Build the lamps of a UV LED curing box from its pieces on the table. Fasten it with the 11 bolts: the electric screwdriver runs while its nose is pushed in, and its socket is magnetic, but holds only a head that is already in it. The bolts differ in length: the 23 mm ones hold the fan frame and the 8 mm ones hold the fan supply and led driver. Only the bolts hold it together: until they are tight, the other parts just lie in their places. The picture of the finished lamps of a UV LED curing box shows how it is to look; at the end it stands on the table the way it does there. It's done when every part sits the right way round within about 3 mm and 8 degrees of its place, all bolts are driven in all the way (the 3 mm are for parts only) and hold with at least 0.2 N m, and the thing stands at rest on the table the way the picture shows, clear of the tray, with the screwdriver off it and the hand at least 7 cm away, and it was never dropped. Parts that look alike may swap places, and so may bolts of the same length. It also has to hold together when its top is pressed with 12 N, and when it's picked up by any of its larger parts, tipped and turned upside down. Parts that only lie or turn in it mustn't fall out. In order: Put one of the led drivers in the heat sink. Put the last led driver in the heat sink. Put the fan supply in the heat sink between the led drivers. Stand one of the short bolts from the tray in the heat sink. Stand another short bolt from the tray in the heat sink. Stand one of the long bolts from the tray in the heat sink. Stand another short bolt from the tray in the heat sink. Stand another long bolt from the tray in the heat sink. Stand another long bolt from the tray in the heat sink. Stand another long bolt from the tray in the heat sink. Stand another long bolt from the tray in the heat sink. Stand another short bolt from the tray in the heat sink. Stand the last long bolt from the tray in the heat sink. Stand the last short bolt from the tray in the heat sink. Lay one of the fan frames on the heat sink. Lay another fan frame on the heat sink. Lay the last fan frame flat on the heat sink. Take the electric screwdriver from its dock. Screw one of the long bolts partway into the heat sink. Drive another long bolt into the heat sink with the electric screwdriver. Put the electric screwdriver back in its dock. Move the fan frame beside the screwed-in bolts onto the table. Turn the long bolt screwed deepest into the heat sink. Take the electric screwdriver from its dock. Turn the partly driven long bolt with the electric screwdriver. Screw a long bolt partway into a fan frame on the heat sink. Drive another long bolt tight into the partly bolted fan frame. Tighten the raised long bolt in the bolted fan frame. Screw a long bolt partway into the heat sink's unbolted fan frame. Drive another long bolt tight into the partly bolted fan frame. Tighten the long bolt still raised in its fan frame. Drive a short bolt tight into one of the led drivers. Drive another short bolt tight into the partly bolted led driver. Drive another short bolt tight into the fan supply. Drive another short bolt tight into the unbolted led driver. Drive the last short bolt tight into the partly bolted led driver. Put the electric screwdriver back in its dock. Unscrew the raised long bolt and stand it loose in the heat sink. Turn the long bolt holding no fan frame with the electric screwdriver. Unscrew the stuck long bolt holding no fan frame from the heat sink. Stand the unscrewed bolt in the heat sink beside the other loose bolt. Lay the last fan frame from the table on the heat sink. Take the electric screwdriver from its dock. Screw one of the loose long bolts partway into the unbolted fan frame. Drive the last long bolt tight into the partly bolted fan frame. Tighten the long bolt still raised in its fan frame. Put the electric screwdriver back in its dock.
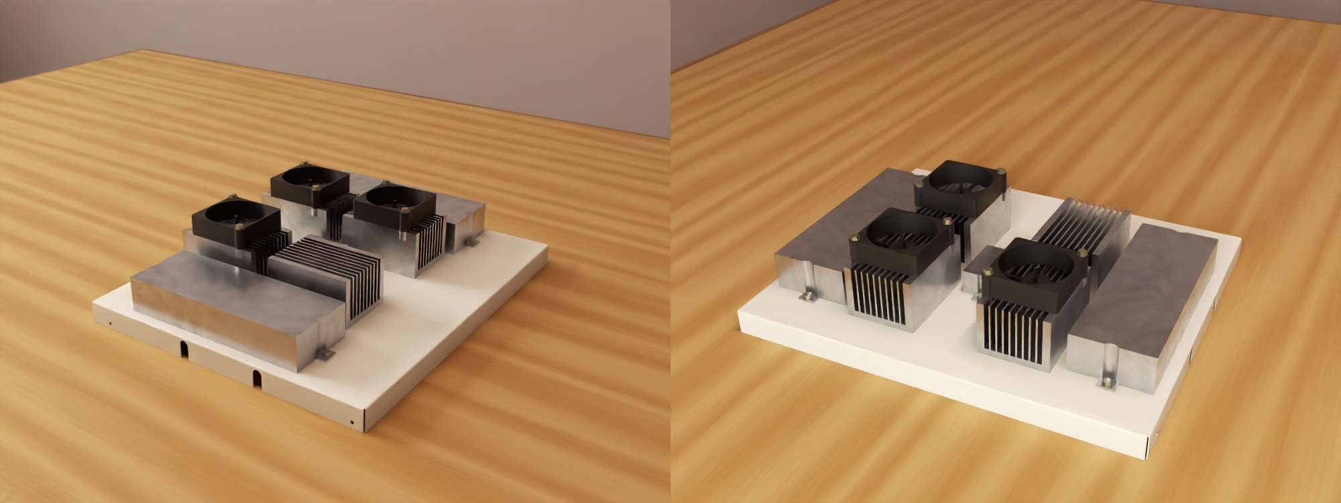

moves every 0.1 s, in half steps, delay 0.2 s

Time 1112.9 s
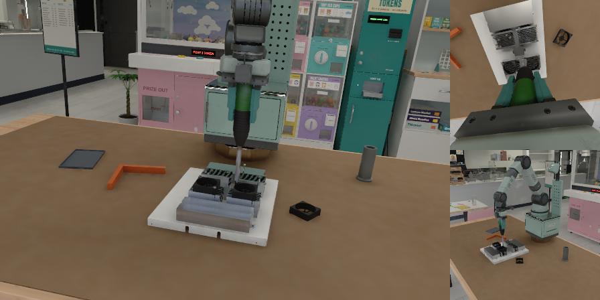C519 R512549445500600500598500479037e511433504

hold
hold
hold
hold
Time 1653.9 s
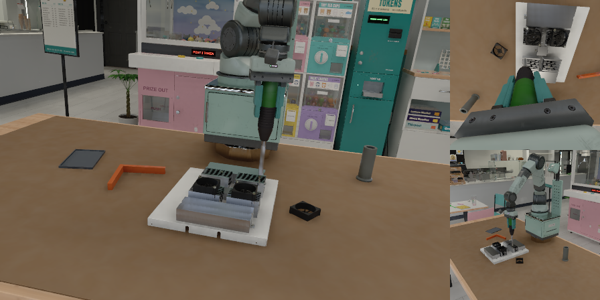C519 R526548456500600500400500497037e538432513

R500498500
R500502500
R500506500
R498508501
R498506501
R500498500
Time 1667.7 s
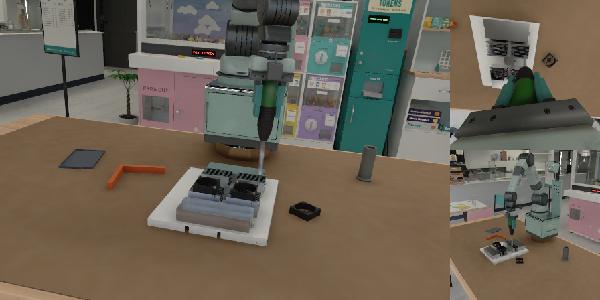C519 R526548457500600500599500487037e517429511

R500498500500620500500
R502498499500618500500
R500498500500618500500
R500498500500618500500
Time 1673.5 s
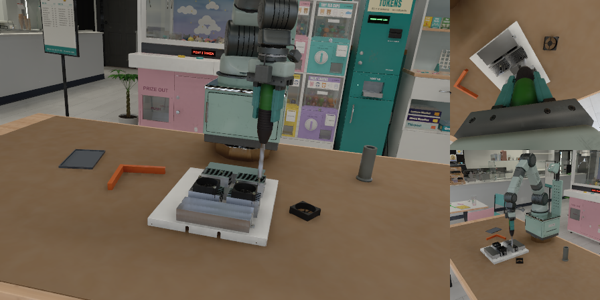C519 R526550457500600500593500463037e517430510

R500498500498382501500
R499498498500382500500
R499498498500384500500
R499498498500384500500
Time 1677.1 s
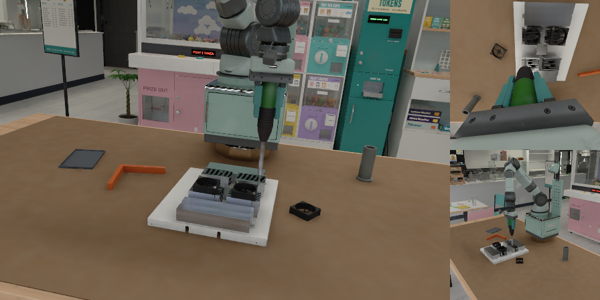C519 R526548456500600501402500522037e486438505

R500498500500620500500
R500498500500618500500
R500498500500618500500
R500498500500616500500
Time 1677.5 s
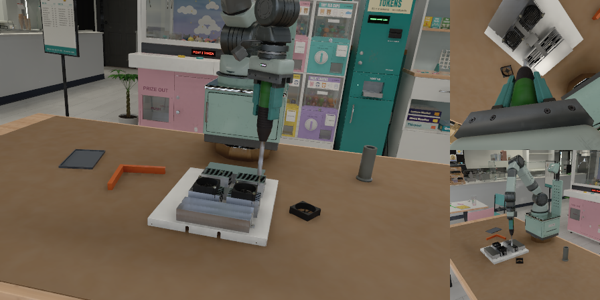C519 R526548456500600500451500587037e495433507

R500496500500620500500
R500496500500616500500
R500498500500618500500
R501498502500616500500
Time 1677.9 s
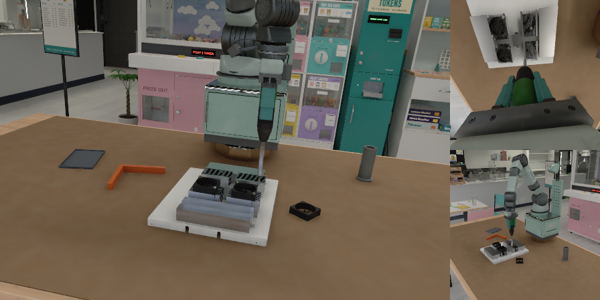C519 R526548456500600500533500594037e503431509

R501498502500620500500
R500496500500618500500
R500498500500618500500
R500498500500618500500
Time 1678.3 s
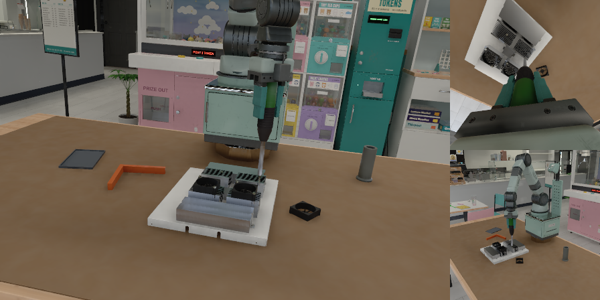C519 R526548457500600500592500539037e510430510

R500498500500616500500
R500496500500620500500
R500496500500616500500
R502498499500618500500
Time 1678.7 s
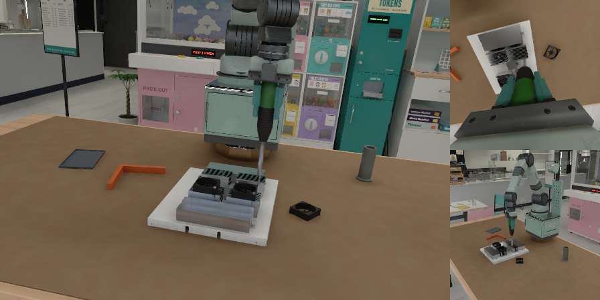C519 R526548457500600500590500457037e516429511

R502498499500616500500
R500498500500616500500
R500498500500616500500
R500498500498618501500
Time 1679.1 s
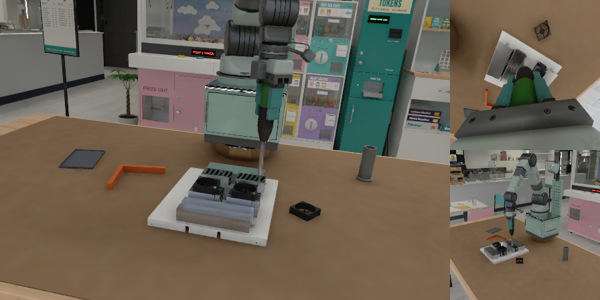C519 R526548456500600501528501404037e522429511

R500498500498614501500
R500498500500598500500
R500498500500580500500
R500496500500558500500
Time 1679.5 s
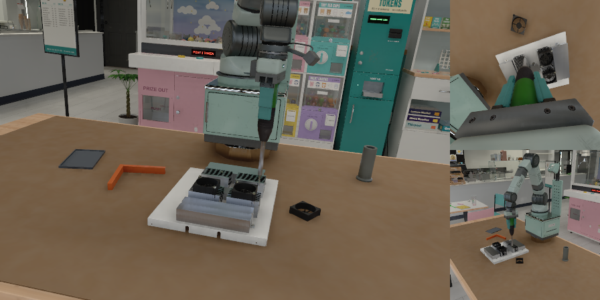C519 R526548456500600500450500414037e528430512

R498498501500540500500
R500498500500520500500
R500498500
hold
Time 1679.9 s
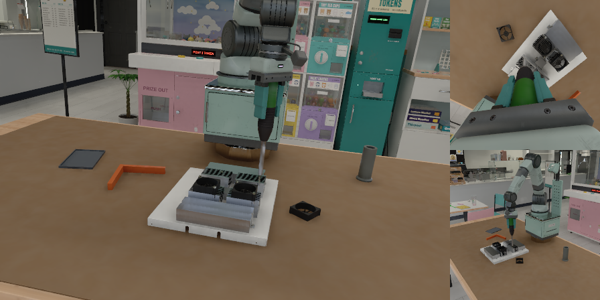C519 R526548456500600500421500439037e530430512

hold
hold
R500500500500502500500
R500504500500506500500
R500506500500508500500
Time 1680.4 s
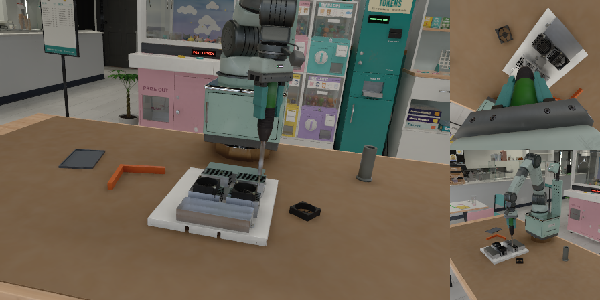C519 R526548456500600500421500439037e530430512

R500508500
R500506500
R500496500
R500496500
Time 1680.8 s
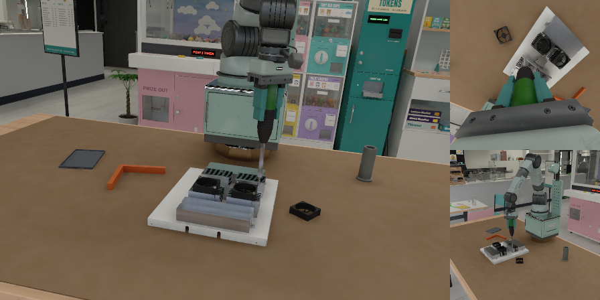C519 R526550456500600500418500442037e531431511

hold
hold
hold
hold
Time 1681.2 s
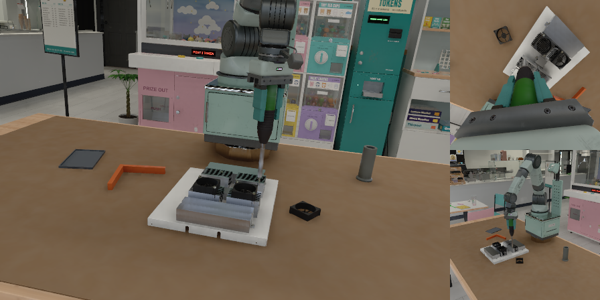C519 R526550456500600500418500442037e531431511

hold
R500498500500496500500
R500498500500482500500
R500498500500466500500
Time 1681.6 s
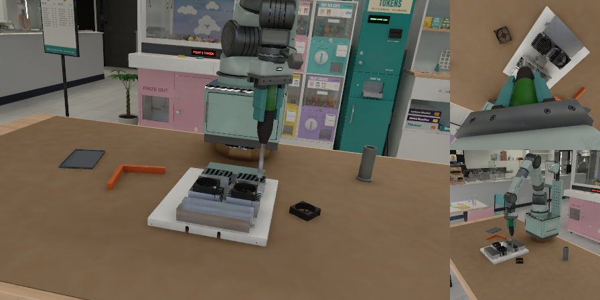C519 R526550456500600500418500442037e530431511

R500498500500446500500
R500498500500428500500
R500498500500406500500
R500498500500392500500
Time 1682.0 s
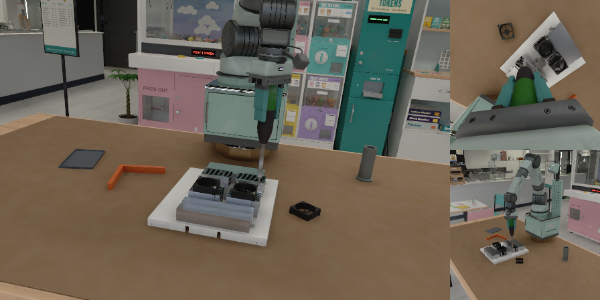C519 R526550456500600500439500421037e528430511

R498498501500386500500
R500498500500382500500
R500498500500382500500
R500498500500382500500
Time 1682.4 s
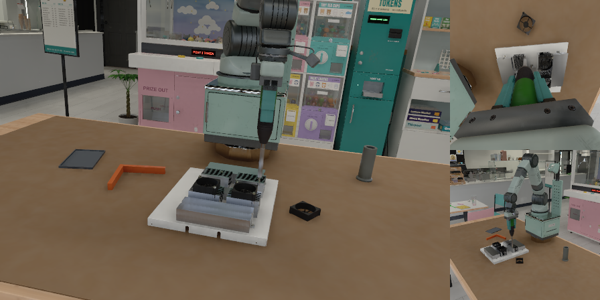C519 R526550457500600500511500401037e522430510

R500498500500384500500
R500498500500384500500
R500498500500382500500
R500498500500382500500
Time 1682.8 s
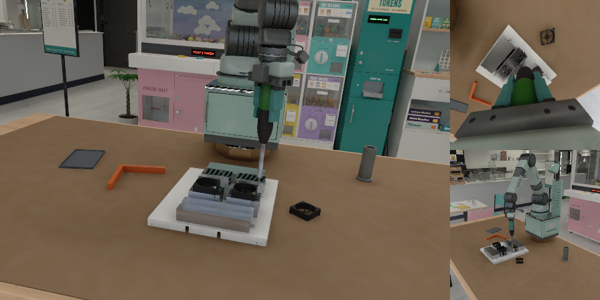C519 R526550457500600500581500441037e517430510

R498498501500384500500
R497498499500382500500
R497498499500382500500
R499498498500382500500e461506493
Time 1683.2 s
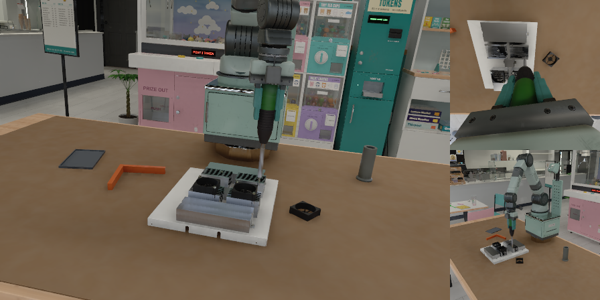C519 R526550457500600500598500521037e510430509

R499498498500384500500
R499498498500384500500
R500498500498382501500
R500498500498384501500
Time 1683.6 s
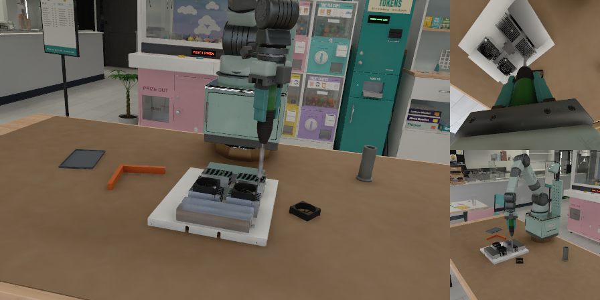C519 R526550456500600500549499587037e503432508

R500498500498384501500
R499498498500384500500
R499498498500382500500
R500498500500384500500
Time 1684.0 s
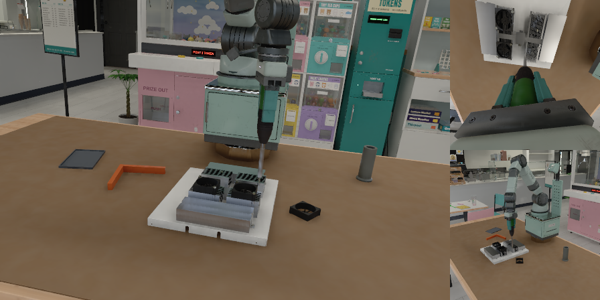C519 R526550456500600500468500595037e495434506

R500498500498384501500
R500498500498384501500
R500498500500384500500
R500498500500388500500e450530488
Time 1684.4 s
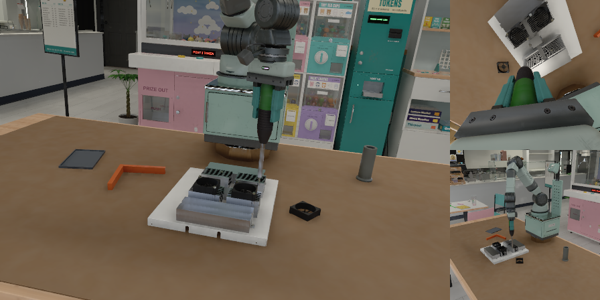C519 R526550456500600500408500540037e487438505

R500498500500400500500
R500498500500414500500
R500498500500428500500
R498498501500442500500
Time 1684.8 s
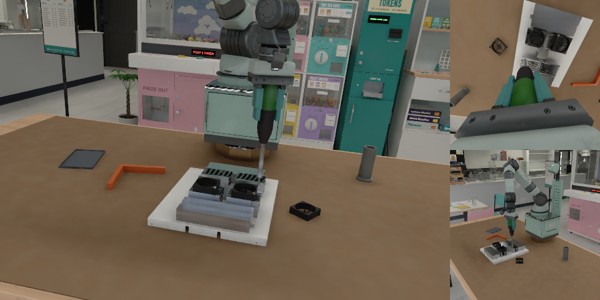C519 R526550456500600500406500466037e478444502

R498498501500464500500
hold
R500498500
hold
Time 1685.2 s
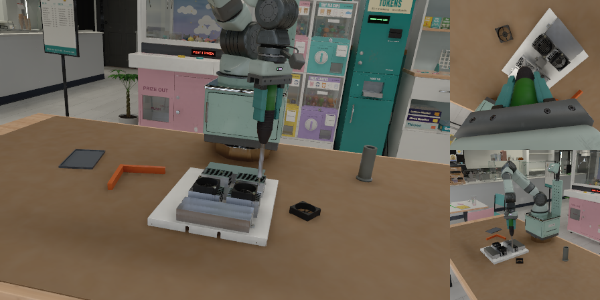C519 R526550456501600500423501436037e474446502

hold
R500496500
R500490500
R501486502499504503500
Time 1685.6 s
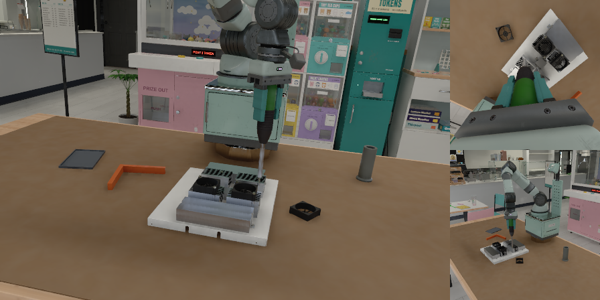C519 R526550456501600500423501436037e474446502

R500488500501518502500
R500496500500536500500
R500498500500556500500
R500498500500576500500
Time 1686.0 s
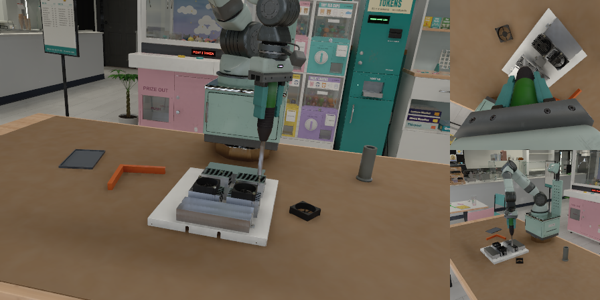C519 R526548456500600501418500443037e476444503

R500496500500596500500
R500496500500608500500
R500496500500614500500
R499498498500618500500
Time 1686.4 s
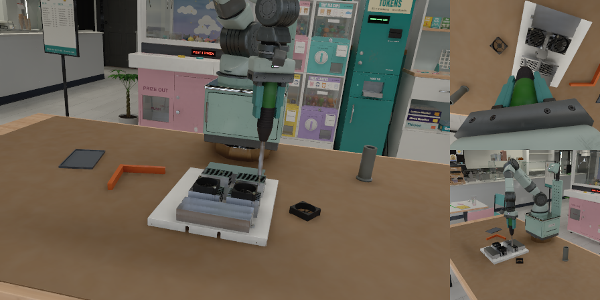C519 R526548456500600500400500497037e484439505

R500498500501616502500
R500498500501620502500
R498498501498618501500
R498498501498618501500
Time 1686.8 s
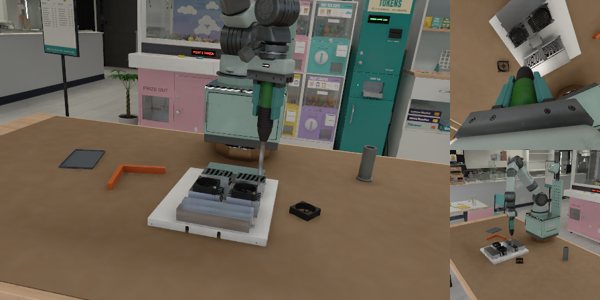C519 R526548456500600501431500573037e493434507

R498496501500618500500
R500496500500618500500
R500498500500618500500
R501498502500616500500
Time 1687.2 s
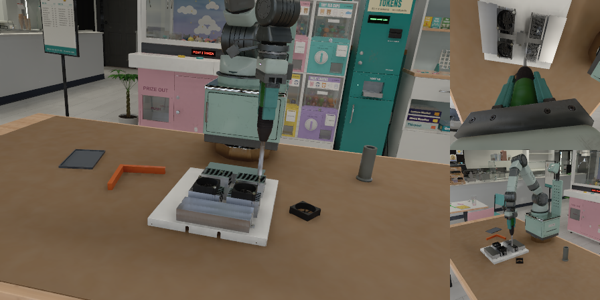C519 R526548457500600500509500600037e502431509

R500498500500618500500
R501496502500620500500
R500496500500618500500
R500498500500616500500
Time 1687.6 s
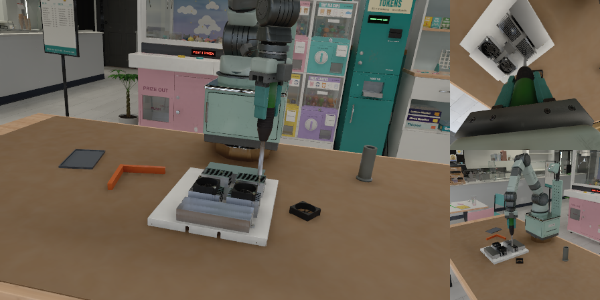C519 R526548457500600500580500560037e509430510

R502498499500616500500
R502498499500618500500
R502498499500618500500
R500498500500618500500
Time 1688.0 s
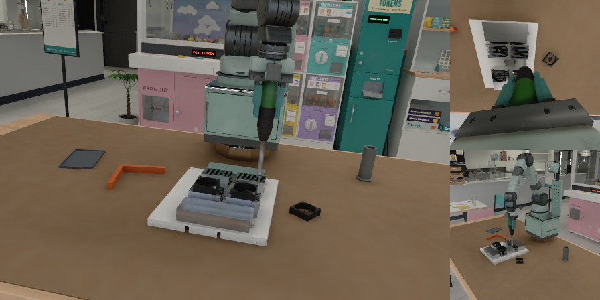C519 R526548457500600500598500480037e515429510

R500498500500616500500
R500498500500620500500
R500498500498620501500
R500496500498616501500
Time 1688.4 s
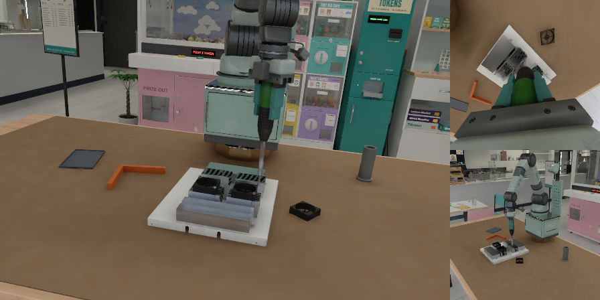C519 R526548456500600500550500414037e521429511

R500496500500618500500e521500503
R500498500500614500500
R500498500500600500500
R500498500500582500500
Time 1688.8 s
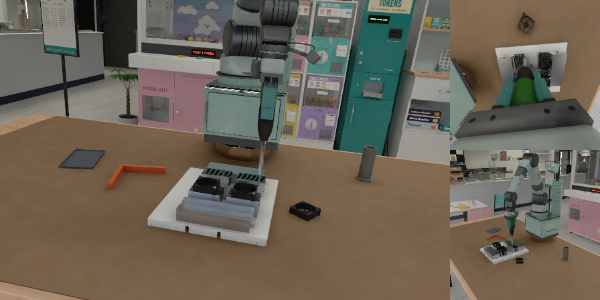C519 R526548456500600500470500405037e526430512

R499498498500560500500
R500498500500542500500
R500498500500522500500
hold
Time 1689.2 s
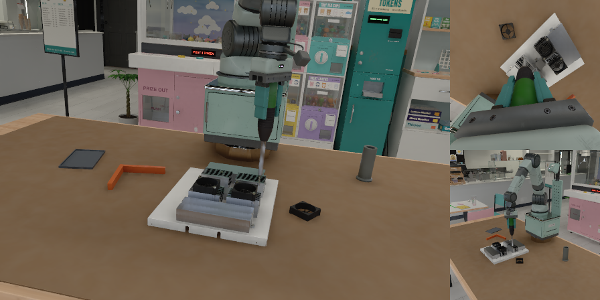C519 R526548456500600500425500434037e529430512

hold
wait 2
R500498500500502500500
R500502500500506500500
R500506500500506500500
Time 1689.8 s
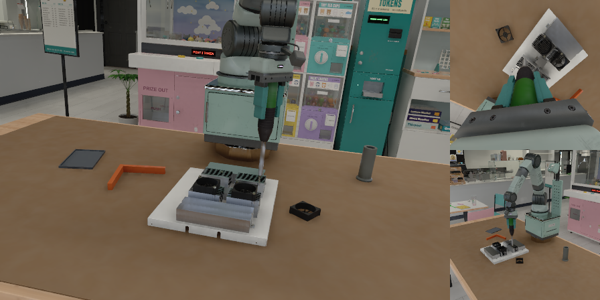C519 R526548456500600500421500438037e529430512

R498508501
R500498500
hold
hold
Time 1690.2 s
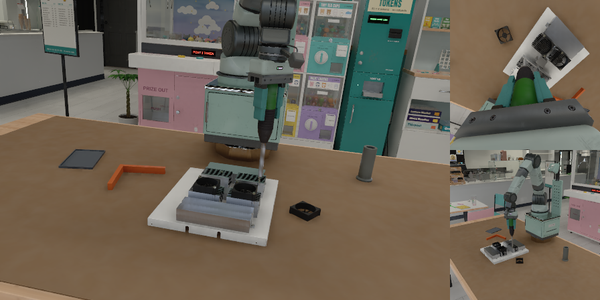C519 R526549456501600500419501441037e529430512

hold
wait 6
R499500498500502500500
R497500499
R496500498498502501500
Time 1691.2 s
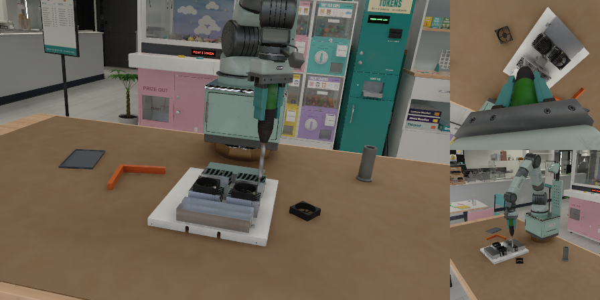C519 R526549456500600500419501441037e530430511

R497498499498502501500
R499498498
hold
R500500500
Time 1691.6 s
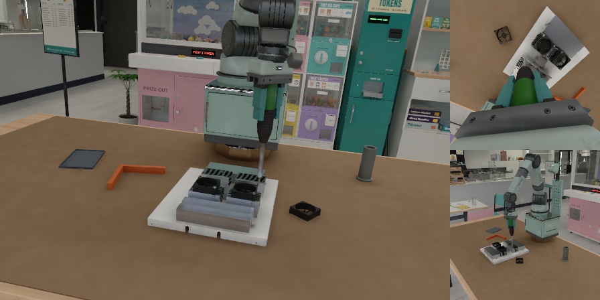C519 R526549456501600500418501442037e529430511

R502500499
hold
hold
R500498500
